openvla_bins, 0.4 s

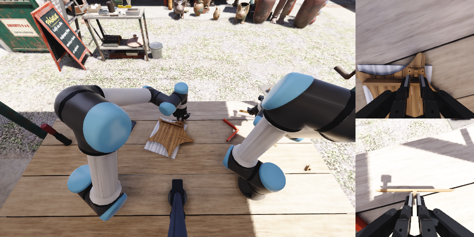R 535 -38 984, 8 19 98, 97 21 -12, 7. L 18 1 959, 0 58 82, 95 26 -18, 20. Camera 855, 0 -59 -81

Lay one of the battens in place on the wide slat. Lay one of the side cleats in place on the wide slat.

57 136 107 92 119 135 0 85 113 102 128 106 97 80
